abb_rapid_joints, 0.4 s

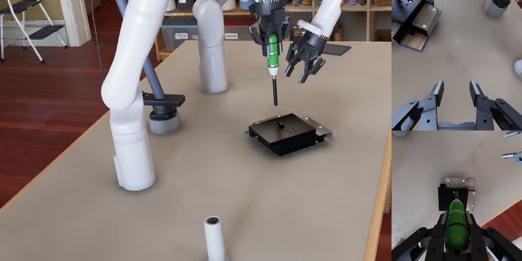R joints 18 26 -43 85 20 76 73, 377 -14 282, 2 -2 -100, 69 72 0, 31. L joints -33 53 -52 102 13 64 94, 385 230 105, -43 -38 -82, -85 47 23, 50. Camera 810 -1582 851, -36 82 -44, 93 35 -12
T_ROB_R: MoveAbsJ [17.7,26.3,-43.2,85.0,19.6,76.3,73.3], vmax, fine, tool0;
T_ROB_R: g_MoveTo 30.7;
T_ROB_L: MoveAbsJ [-33.3,53.0,-52.2,101.8,13.1,64.0,94.1], vmax, fine, tool0;
T_ROB_L: g_MoveTo 50.0;

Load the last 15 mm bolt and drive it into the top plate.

T_ROB_R: MoveAbsJ [14.3,25.4,-41.4,90.0,19.0,71.9,71.0], vmax, fine, tool0;
T_ROB_R: g_MoveTo 0.4;
T_ROB_L: MoveAbsJ [-30.7,33.8,-46.8,108.4,14.8,57.0,76.0], vmax, fine, tool0;
